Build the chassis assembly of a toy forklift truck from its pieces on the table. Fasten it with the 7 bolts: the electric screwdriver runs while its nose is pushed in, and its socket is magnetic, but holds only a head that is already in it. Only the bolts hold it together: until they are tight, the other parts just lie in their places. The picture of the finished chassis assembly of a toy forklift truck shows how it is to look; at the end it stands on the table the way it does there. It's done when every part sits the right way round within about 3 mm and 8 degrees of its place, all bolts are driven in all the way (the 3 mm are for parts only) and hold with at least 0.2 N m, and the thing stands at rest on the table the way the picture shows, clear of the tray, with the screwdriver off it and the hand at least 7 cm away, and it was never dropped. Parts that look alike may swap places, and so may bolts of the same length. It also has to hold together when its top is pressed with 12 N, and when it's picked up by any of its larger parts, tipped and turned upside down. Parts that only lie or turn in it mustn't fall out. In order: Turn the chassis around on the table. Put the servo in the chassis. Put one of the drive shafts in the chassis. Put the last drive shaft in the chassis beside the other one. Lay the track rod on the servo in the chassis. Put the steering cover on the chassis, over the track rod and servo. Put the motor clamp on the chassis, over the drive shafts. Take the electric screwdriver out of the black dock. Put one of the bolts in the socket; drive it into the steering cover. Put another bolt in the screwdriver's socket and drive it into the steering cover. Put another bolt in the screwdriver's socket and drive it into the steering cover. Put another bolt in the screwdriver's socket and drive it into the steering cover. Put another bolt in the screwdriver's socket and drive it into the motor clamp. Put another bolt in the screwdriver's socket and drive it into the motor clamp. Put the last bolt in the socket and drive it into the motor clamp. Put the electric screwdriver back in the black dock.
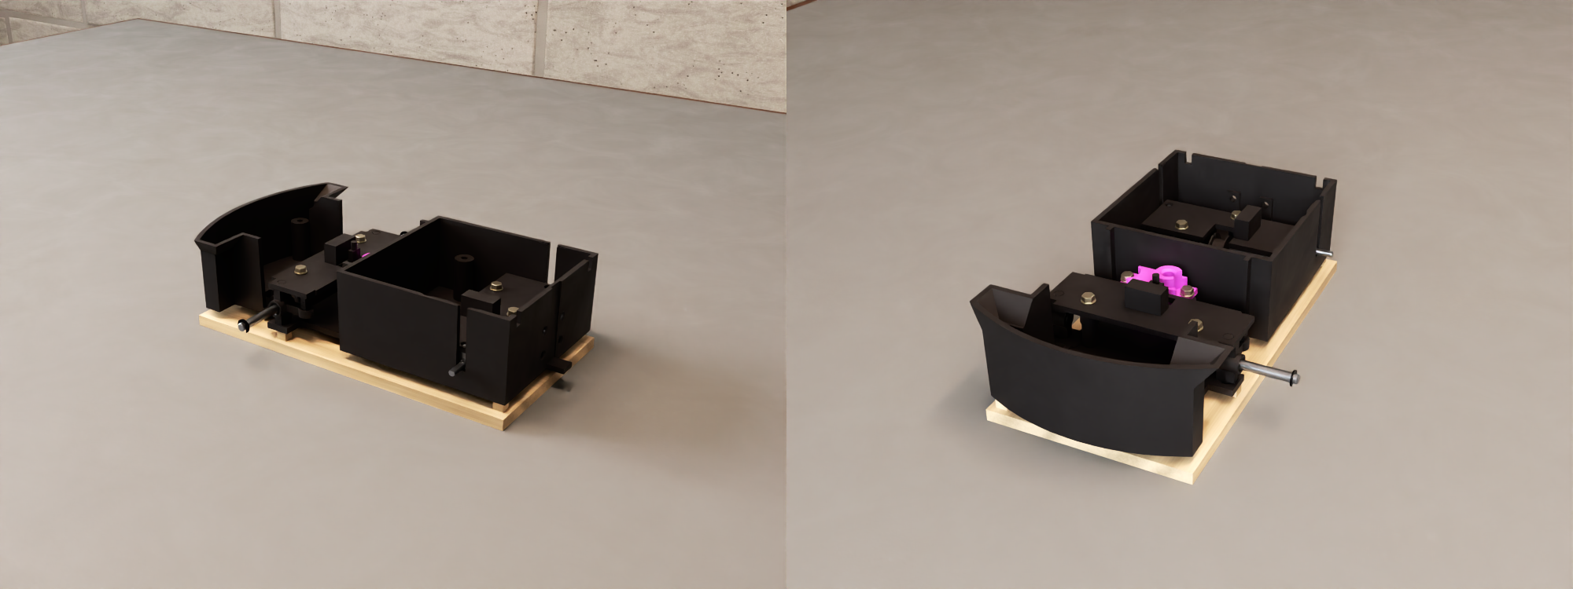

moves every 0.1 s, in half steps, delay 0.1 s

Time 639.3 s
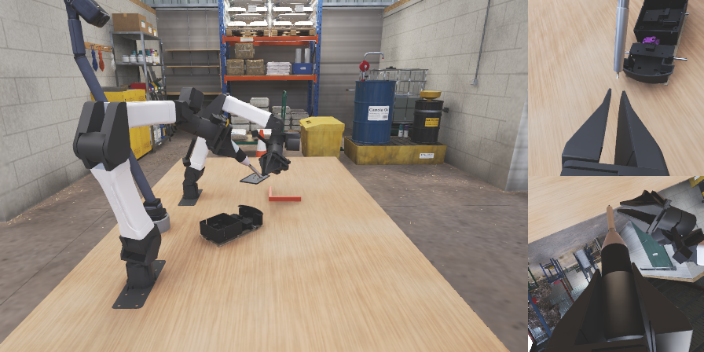C517 R477559508578544544467469589036 L498581530497557418432559544012

R506464489483476501500
R517466489480474500500 L504498498497500503500
R519474490477470501500 L498510496510498498500
R517486493474466505500 L491526495527494491500
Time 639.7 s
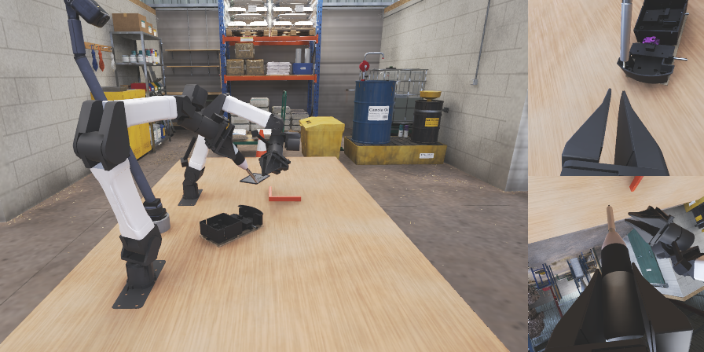C517 R477560505572553545460479589036 L498581530497557418432559544012

R509494492471462508500 L476540489543488484500
R509494490472460510500 L458546477555486477497
R507490486474456511500 L454538463559480466505
R505490485477456512500 L464532452557470456500
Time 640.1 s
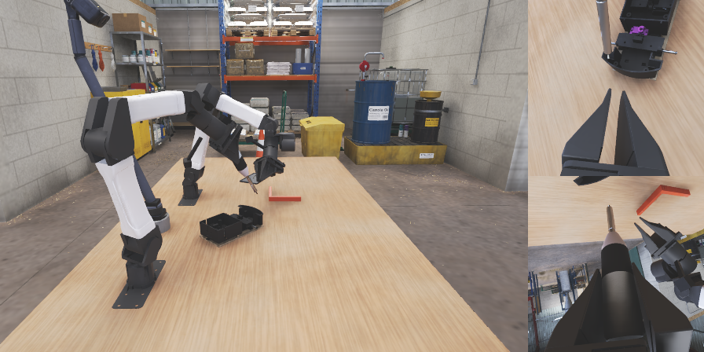C517 R479564501562566543449491586036 L492586527499569428433553552012

R504490483480454515500 L478528442548458445500
R502490484483454516500 L488520431536446437497
R505486485487456516500 L499502416513438429500
R511482485491460515500 L507480404492434425500
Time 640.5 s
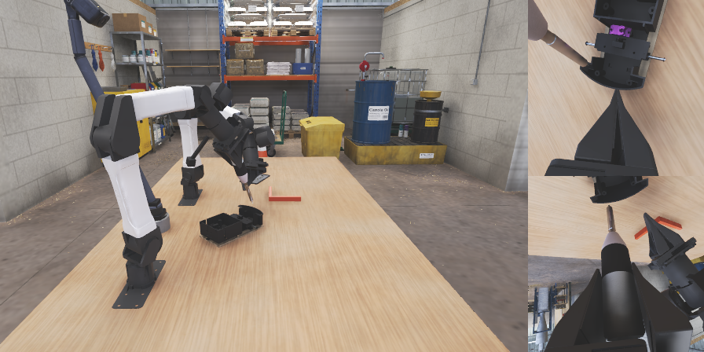C517 R480567497547577542436497577036 L479591517519582446440553560000

R515476489496468510500 L498472399472438429500
R517472495501474506500 L488474401460446441500
R514472503 L485490417462458455500
L488508436470468469500
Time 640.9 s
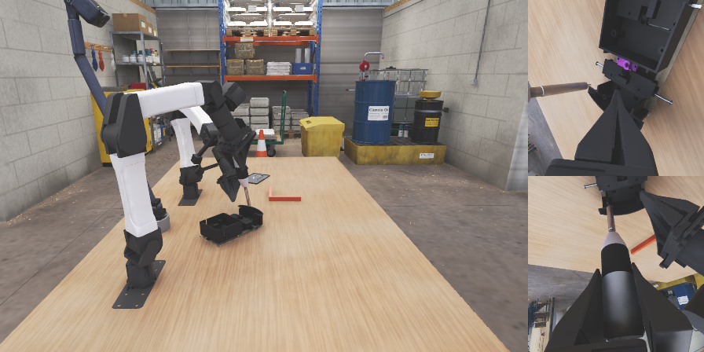C517 R482567493535584542428496569036 L469595500550569448449572547000

L502504458
L516498476483480485500
L521496489
hold
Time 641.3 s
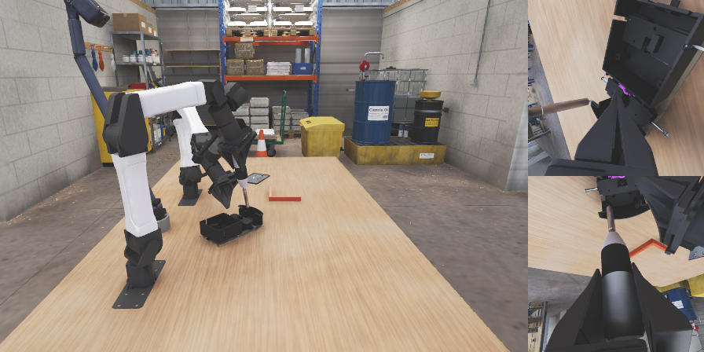C517 R481568493532585542426495567036 L467595495559561446452579537000

hold
hold
hold
hold
hold
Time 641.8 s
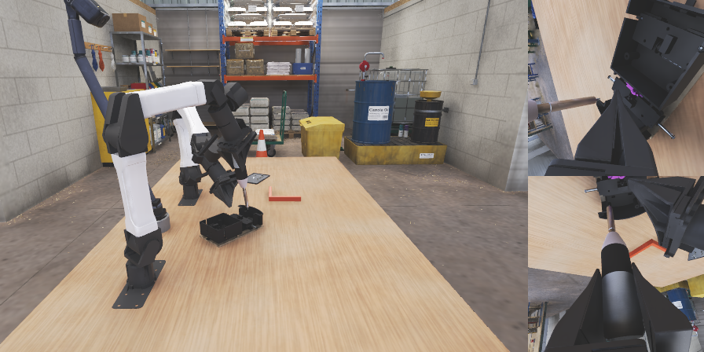C517 R481568493532585542426495567036 L468594495560559446452581535000

hold
hold
hold
hold
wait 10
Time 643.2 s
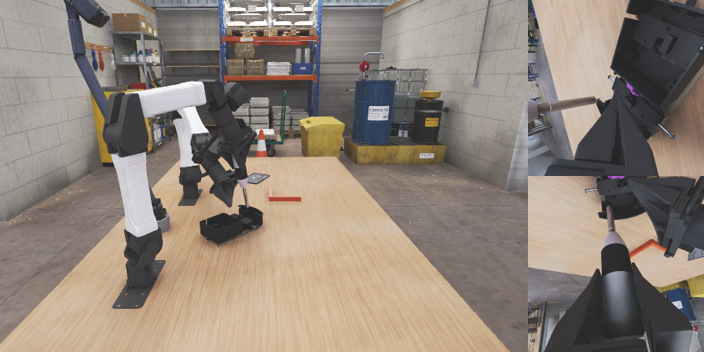C517 R481568493532585542426495567036 L468594495560559447452581535000

hold
hold
hold
hold
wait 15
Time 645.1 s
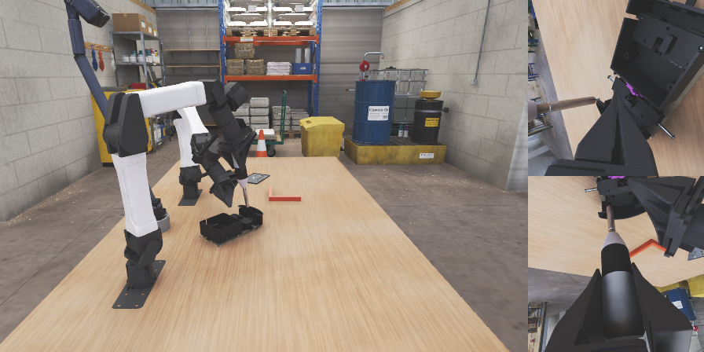C517 R481567493532585542426495567036 L468594495560559447452581535000

hold
hold
hold
hold
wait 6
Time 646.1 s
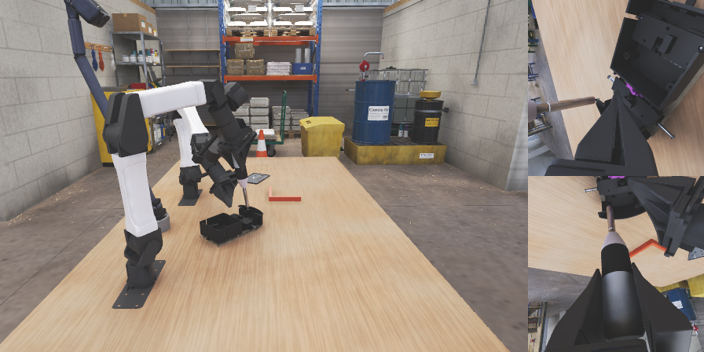C517 R481567493532585542426495567036 L468594495560559447452580535000

hold
hold
hold
hold
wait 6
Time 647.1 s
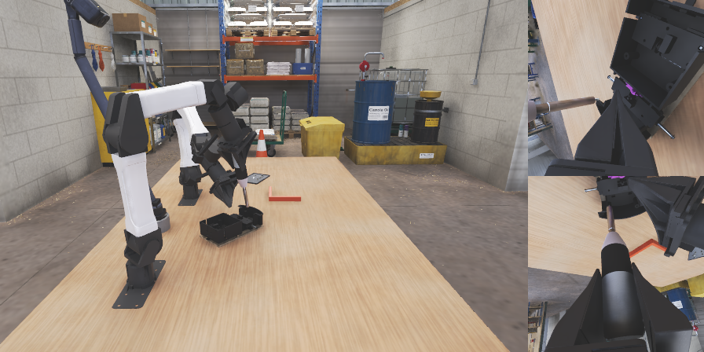C517 R481567493532585542426495567036 L468594495560559447452580535000

hold
hold
hold
hold
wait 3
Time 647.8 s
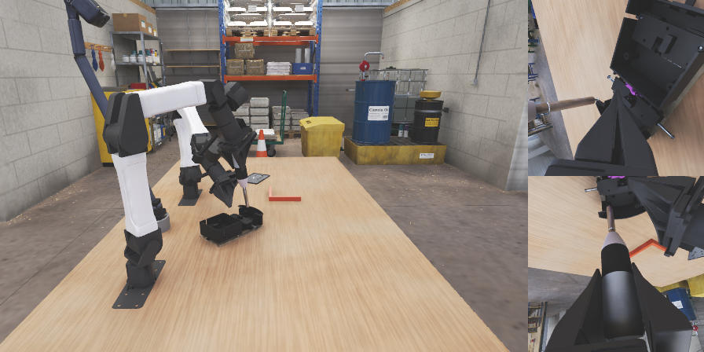C517 R481567493532585542426495567036 L468594495560559447452580535000

hold
hold
hold
hold
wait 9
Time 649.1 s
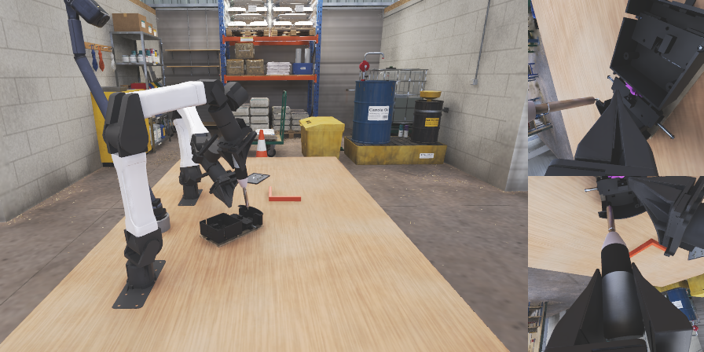C517 R481567493532585542426495567036 L468594495560559447452580535000

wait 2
R514470518513498490500 L506508499499496498500
R516464523519500483500 L510506498496494495500
R518466527522502480500 L512512497495494493500
R518476527522504480500 L508526499498496494500
R519486524 L504540500
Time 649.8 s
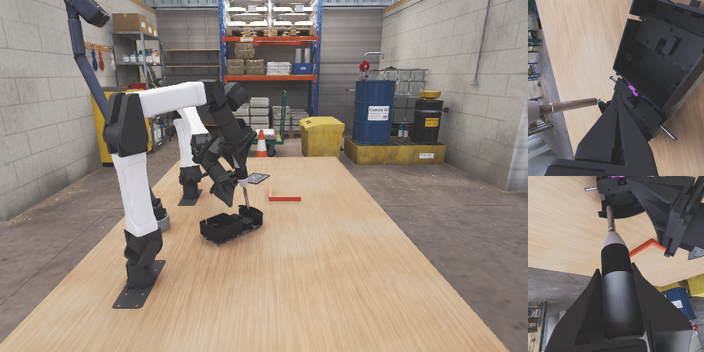C517 R481568493533584543426495567036 L469594494562557446453582533000

R514490522518504481500 L502546504
R513488521 L497552508506498499500
R513484521518502481500 L493566518517498504500
R515478520518502481500 L485582532525500509500
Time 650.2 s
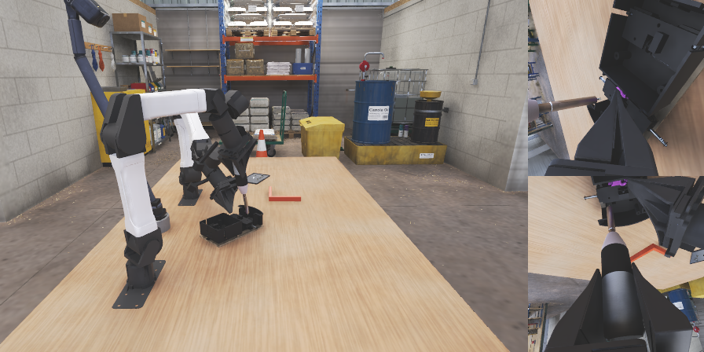C517 R480574493532585542426495567036 L468600495561559447452581535000

R517470519518504481500 L478600546536502513500
R517464519 L471624564548502516500
R517460519518504481500 L463642581557504521500
L458652592561504522500
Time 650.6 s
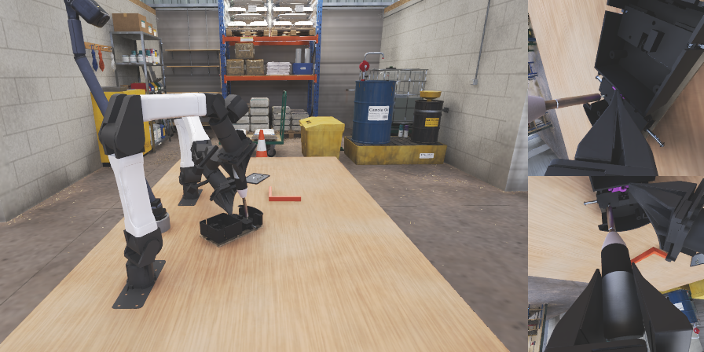C517 R480576493532585542426495567036 L467602495560560447451580536000

L459650593561504522500
hold
L458644592
hold
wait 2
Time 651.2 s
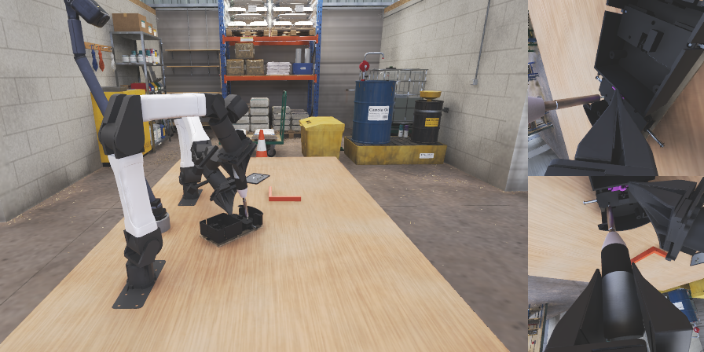C517 R480576493532585542426495567036 L467603495559561447451579536000

hold
hold
hold
hold
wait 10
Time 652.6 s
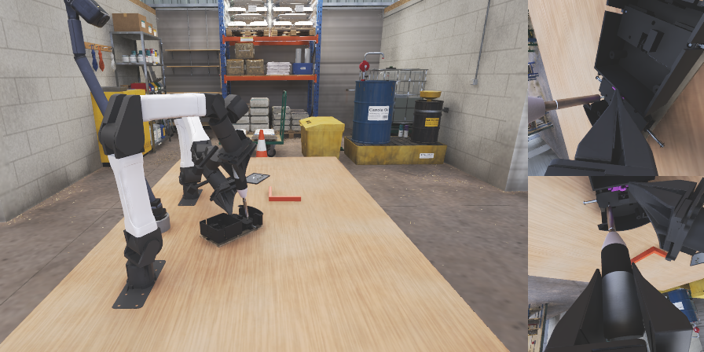C517 R480576493532585542426495567036 L467603495559561447451579536000

hold
hold
hold
hold
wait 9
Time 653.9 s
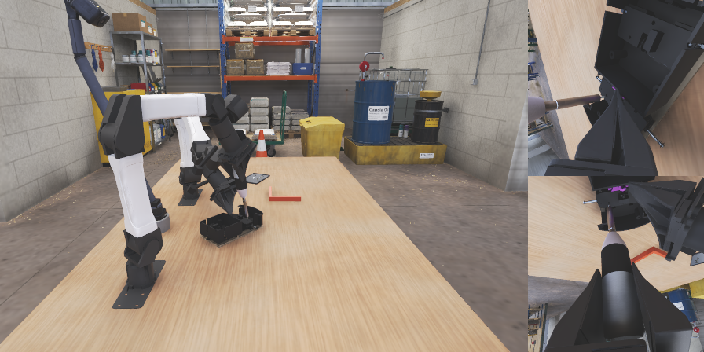C517 R480576493532585542426495567036 L467603495559561447451579536000

hold
hold
hold
hold
hold
hold
hold
hold
hold
hold
hold
hold
hold
R516460517516504487500
R516462517515504489500
hold
R517462519
R515462520515504489500
hold
hold
R516462517514500487500
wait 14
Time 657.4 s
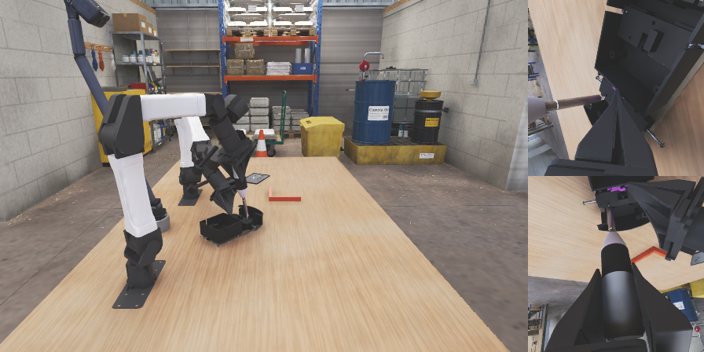C517 R480576493532585542426494567036 L467603495559561447451579536000

hold
hold
hold
hold
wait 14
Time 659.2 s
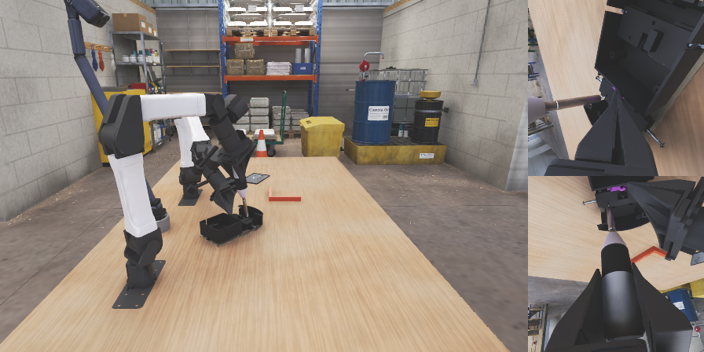C517 R480576493532585542426494567036 L467603495559561447451579536000

hold
hold
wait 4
R514464518
R517474519511500489500
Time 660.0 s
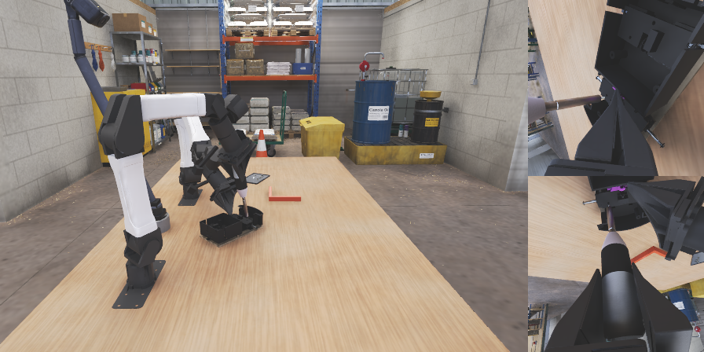C517 R480576493532585542426494567036 L467603495559561447451579536000

R517484519509500492500
R513492516505500496500
R508498509502500499500
R501504502497500503500
R492506492492500506500
R488504488492500508500
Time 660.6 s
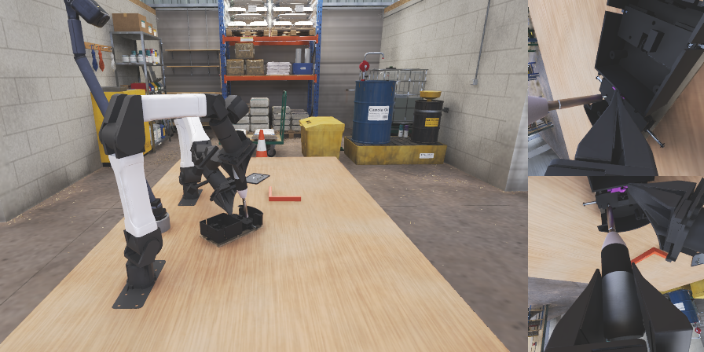C517 R480577493531585541426494567036 L467603495559561447451579536000

R486502487492500508500
R482502484491502508500
R481502480489502509500
hold
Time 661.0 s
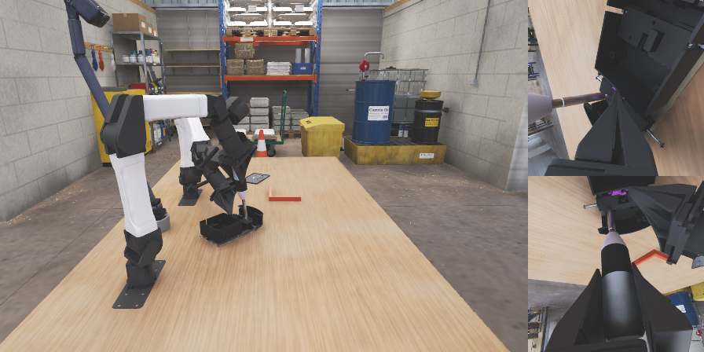C517 R480578493531586541426495567036 L467603495559561447451579536000

R481502480
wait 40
R478506479488500512500
R475510478482498514500 L459644593
R478512479480496515500
R480510484480496515500
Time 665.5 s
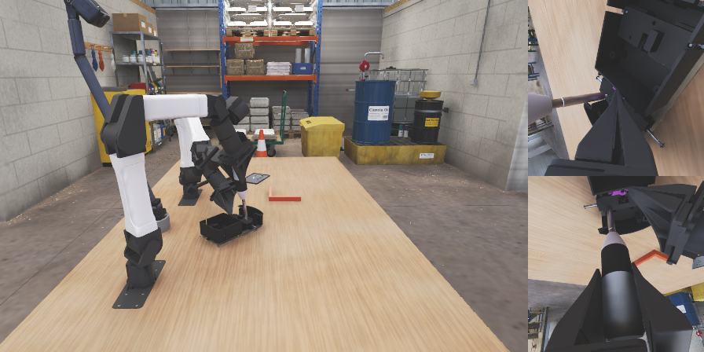C517 R480578493531586540426495567036 L467603495559561447451579536000

R483510485480494515500
R485510489480494515500
R488508492
R490504491481494512500
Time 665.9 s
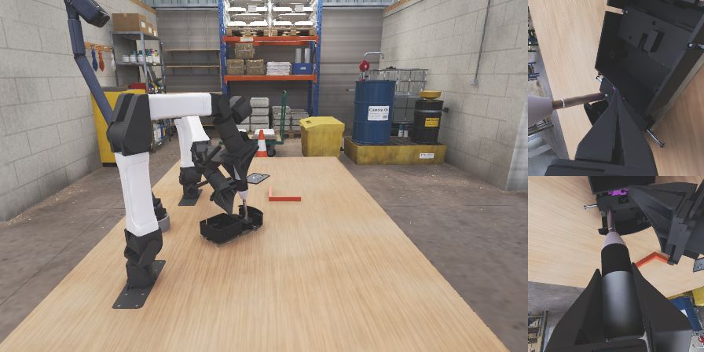C517 R481578494528588537426495567036 L467603495559561447451579536000

R490498491483496511500
R493498494483496511500
R496496495
R499496498484494509500
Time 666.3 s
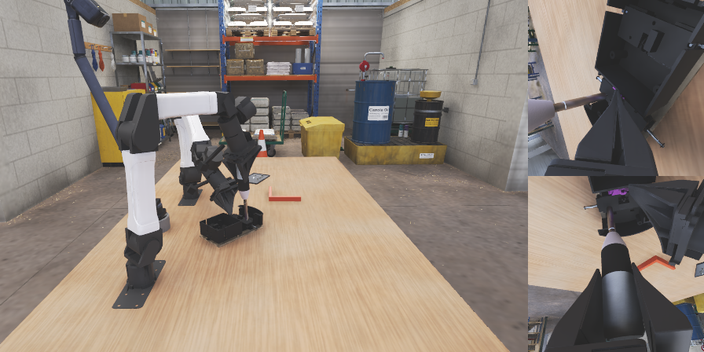C517 R482578496525591534426495567036 L467603495559561447451579536000

R502500499486494508500
R502504499484494509500
R498512494484496509500
R493520490482496510500
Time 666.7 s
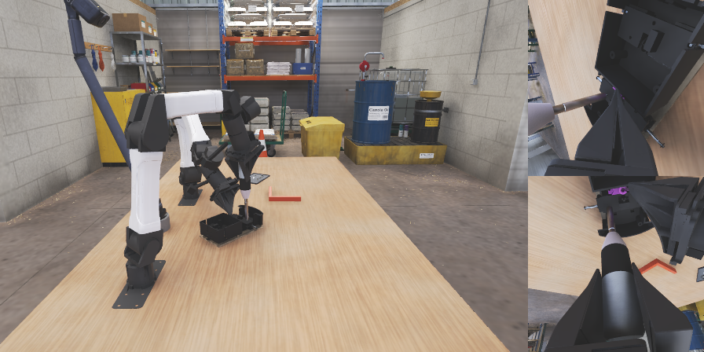C517 R483577497523592531426495567036 L467603495559561447451579536000

R489530483479496513500
R482540477476496515500
R476552469471496519500
R468562461468496522500
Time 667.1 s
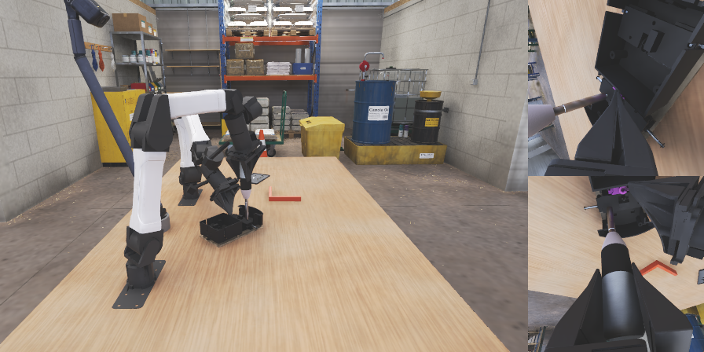C517 R484578497521593530426496567036 L467603495559561447451579536000

R466564460
R468564459470496521500
R468560461472496521500
R472554464475496517500
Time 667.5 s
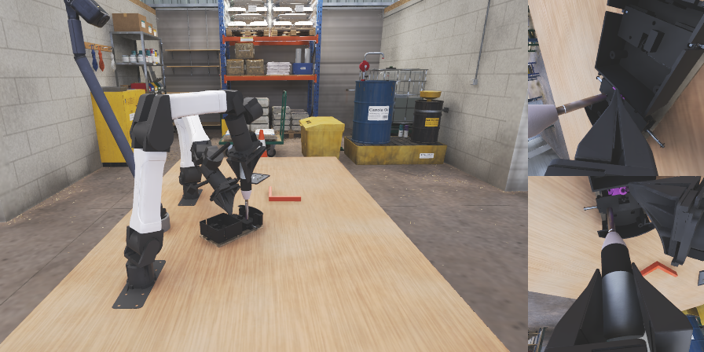C517 R484579497521593529426496567036 L467603495559561447451579536000

hold
R471552462477496516500
R471550462
hold
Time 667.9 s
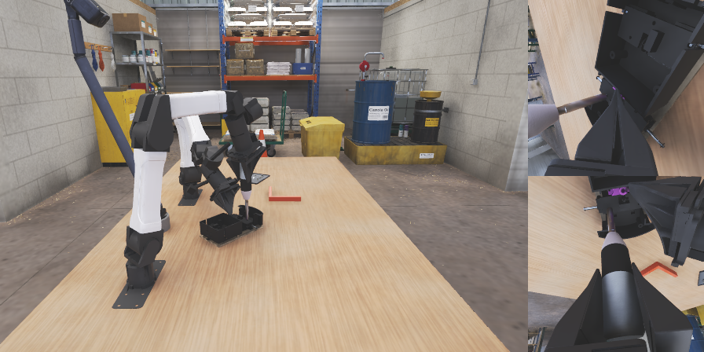C517 R484579498521593529426496567036 L467603495559561447451579536000

R471548462
R469546463477496516500
hold
hold
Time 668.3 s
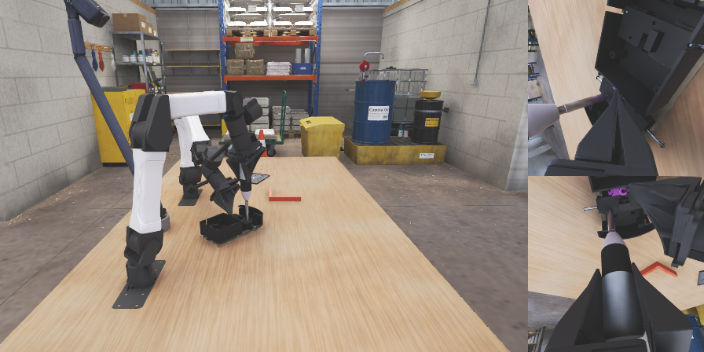C517 R484579497521593530426496567036 L467603495559561447451579536000

R468546461
hold
R470546461
hold
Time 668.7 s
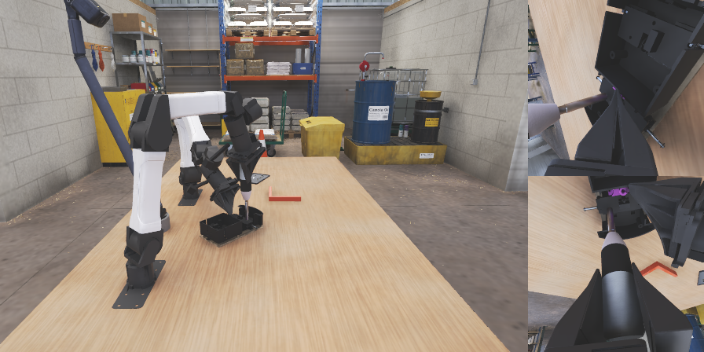C517 R484579497522593530426496567036 L467603495559561447451579536000

R470548461475496517500
hold
hold
hold
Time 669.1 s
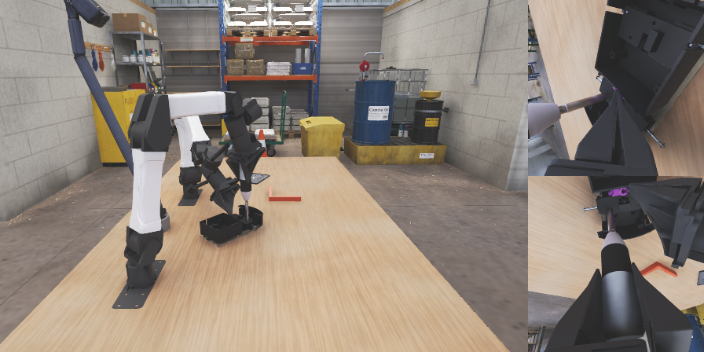C517 R484579497522593530426496567036 L467603495559561447451579536000

hold
hold
R469548459
hold
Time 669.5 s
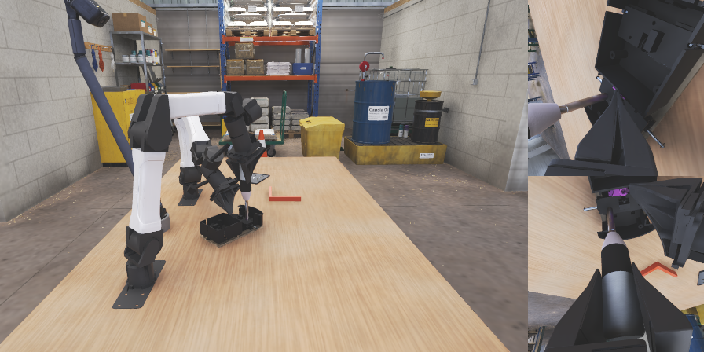C517 R484579497522593530426496567036 L467603495559561447451579536000

R469548459
hold
R468548459
hold
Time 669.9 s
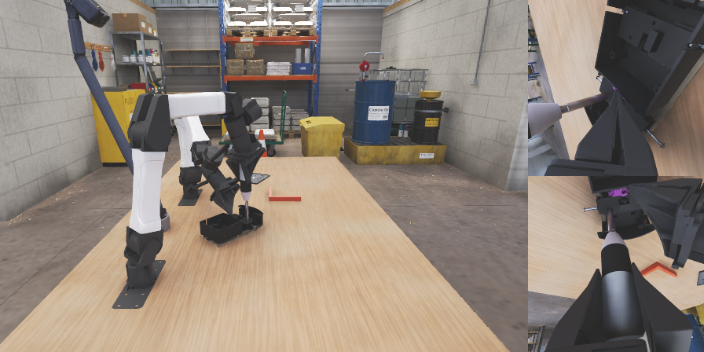C517 R484579497522593530425496567036 L467603495559561447451579536000

hold
hold
hold
hold
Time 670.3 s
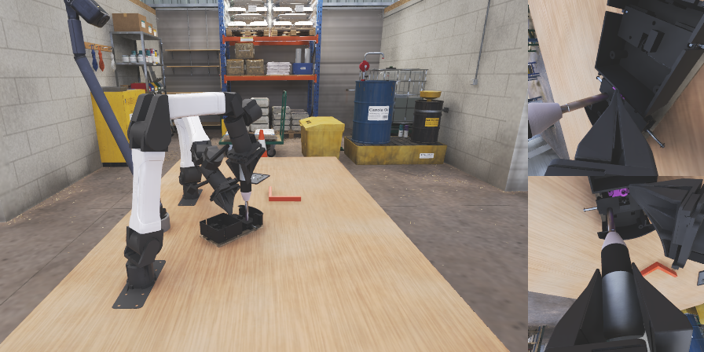C517 R484580497522593530425496566036 L467603495559561447451579536000

hold
hold
hold
hold
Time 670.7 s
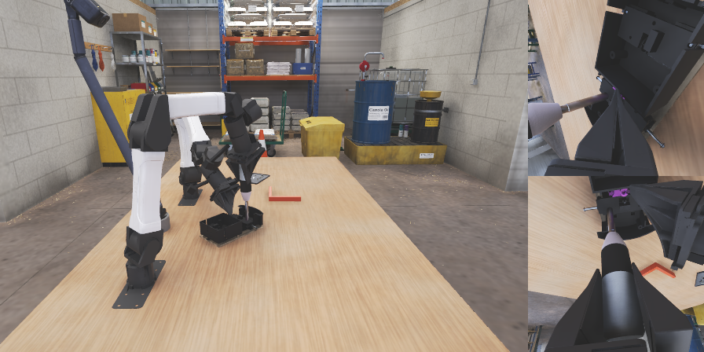C517 R484580497521593530424496565036 L467603495560560447451580536000

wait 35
R472540464477500516500
R484518478487500510500
R494494492496500502500
R501482497500500500500
R502476499501500497500
R502474499500500500500
R499468498
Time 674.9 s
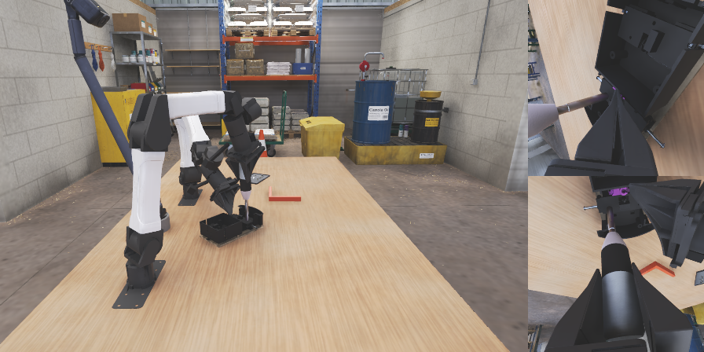C517 R484578497522593531424496565036 L467603495560560447451580536000

R502454499499500498500
R502442499503500497500
R505436502504500494500
R507444506506500493500
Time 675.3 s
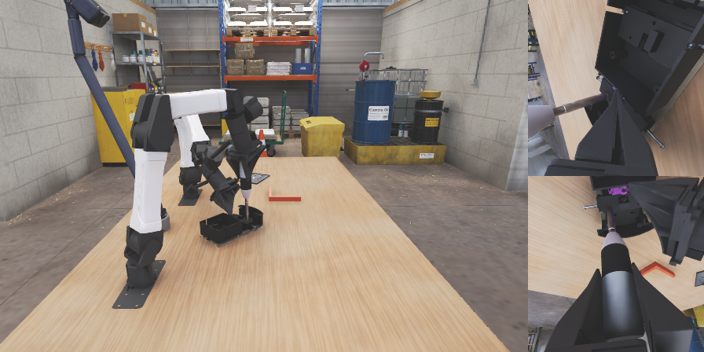C517 R484576497521593530425496565036 L467603495560560447451580536000

R508464508
R507480506
hold
hold
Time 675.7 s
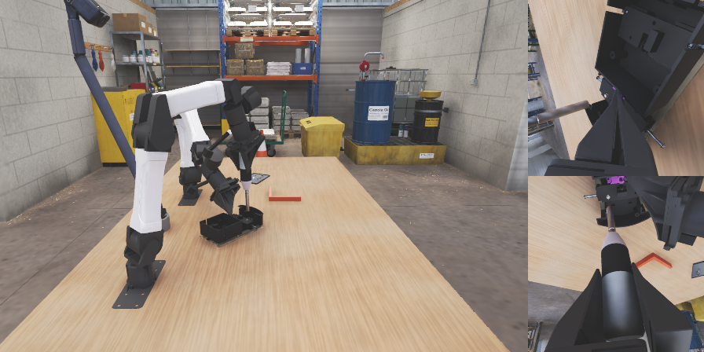C517 R484570498522592532424496565036 L467603495560560447451580536000

hold
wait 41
R514468513509498485500 L463624581554504520500
R527440523517492469500 L471584556537502517500
R535420531524484453500 L481546532524502511500
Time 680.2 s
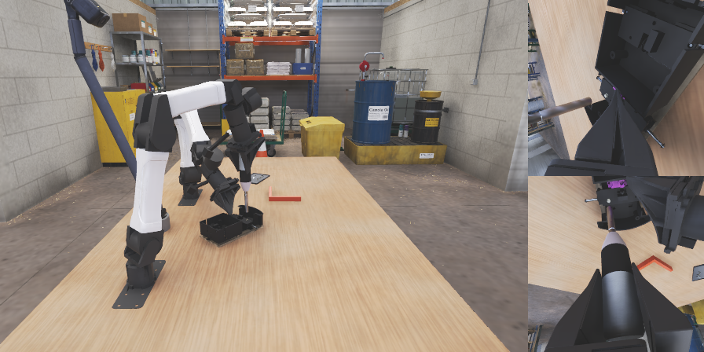C517 R484571497521593531424496565036 L468602495560559447452580535000

R536416539524478444500 L488516514514502507500
R532410545525472437500 L491498508509502507500
R523408544526470434500 L485498515516506506500
R517412541525468435500 L480494530522510506500
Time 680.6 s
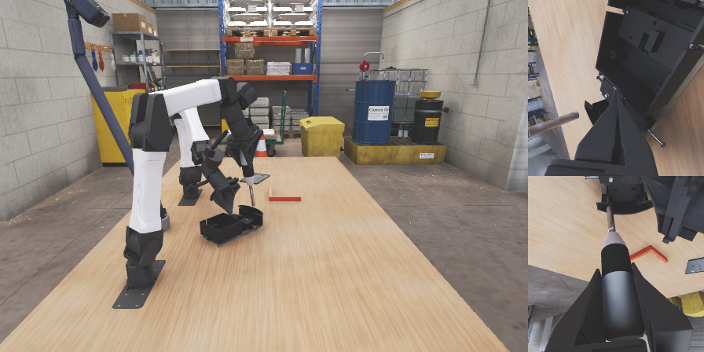C517 R485566501532587538418505557036 L468601495561560447452580536000

R517416541524470433500 L476488551529514503500
R516412543525470431500 L477480575536518498500
R517408545527472430500 L483472598543522493500
R515402546530474428500 L496472619549526488500
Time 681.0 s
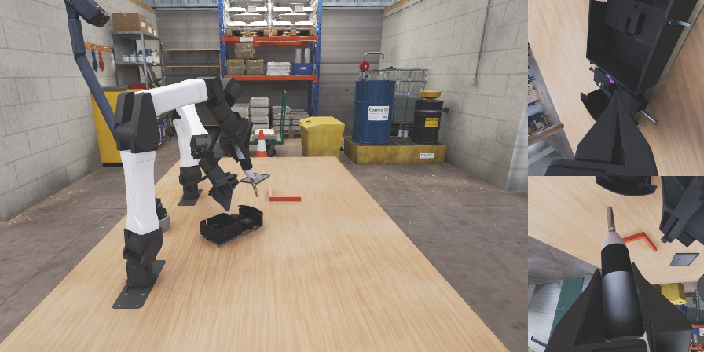C517 R483563504540580545413518546036 L466599501559565452454576546000

R514398544532476428500 L504480633557530487500
R512396538534478427500 L507490640566534487500
R510394535534480427500 L507498645571538489500
R505398528535482429500 L504498644575542492500
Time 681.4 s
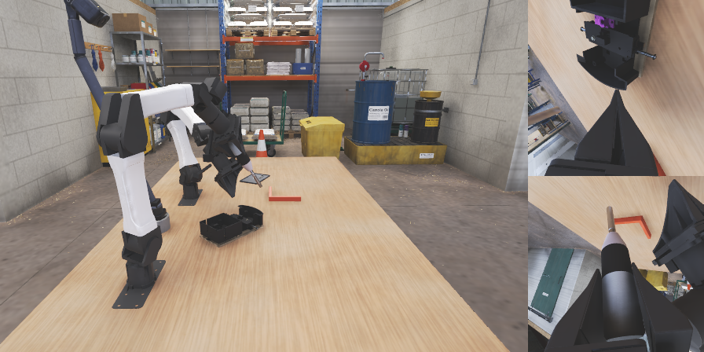C517 R480560508549566557413536533036 L471594521562570465465565567000

R500406522535484433500 L503498640575546497500
R498416516533486440500 L503498636574550501506
R498426512531490450500 L507500634575554507500
R503428512528494458500 L511502634573556514508
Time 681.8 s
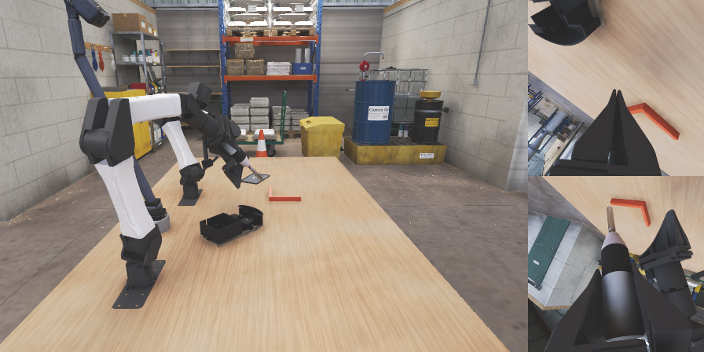C517 R477560508553556563417549526036 L475594539561577479475544586002

L513504633572558522500
R513422514527500471500 L512506636567560526500
L509506635560562529500
L510506637555562531500
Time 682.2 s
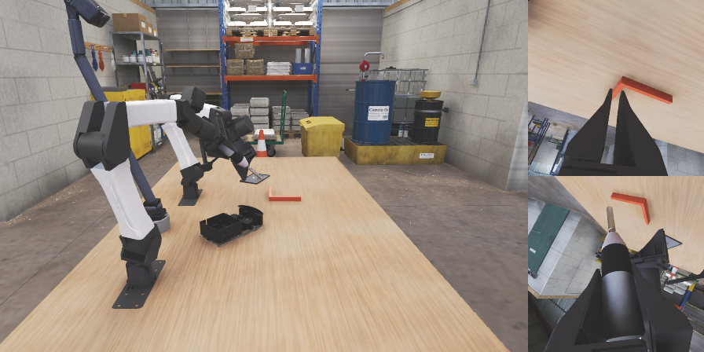C517 R476560509555552566420554524036 L480594559553584495490513599010

L517506632546562532500
L523508631540562533500
L528512632532562534500
R513426510 L528514634525560533500
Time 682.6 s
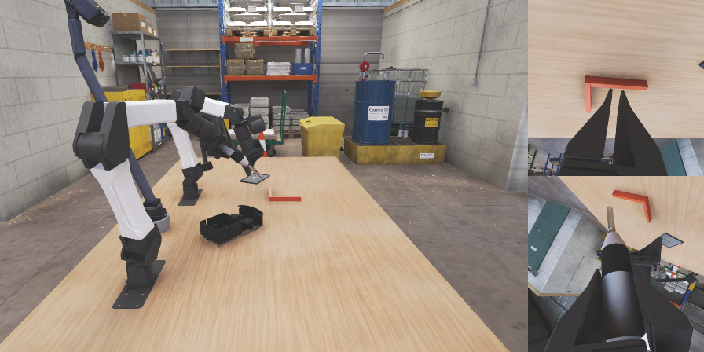C517 R476560509555551566420555524036 L485596582540592506512488598010

L527516630519560533500
L523518627513558531500
L520522624507556527500
L518526620504554524500
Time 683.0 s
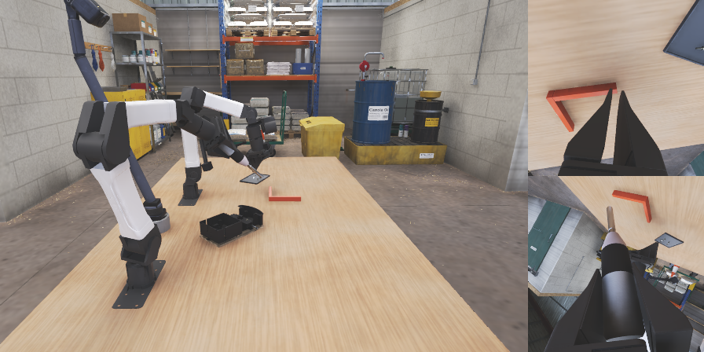C517 R476560509555551566420555524036 L490599603528596509533482592010

L517532623499550524500
L519534622496548521500
L519534622495544519500
L517536621492542517500
